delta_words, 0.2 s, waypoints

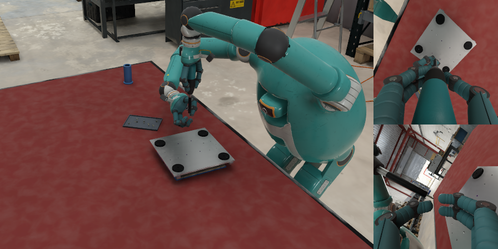R 32 763 1311, 39 0 -92, -51 83 -22, 8, tips 0 -13 129, 12 12 130, -12 12 131. L 26 632 1309, 0 100 0, -49 0 -87, 22, tips 0 20 145, 12 -19 146, -12 -19 146. Base. Camera 913, 1 52 86, 100 -2 0

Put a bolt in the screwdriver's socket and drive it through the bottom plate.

R left 5 down 4 away 8 tipaway 1 open 1t500500500i500501501m500500500 L right 1 up 11 away 2 cw 10 close 15t500468484i500524489m500528487 B500500500
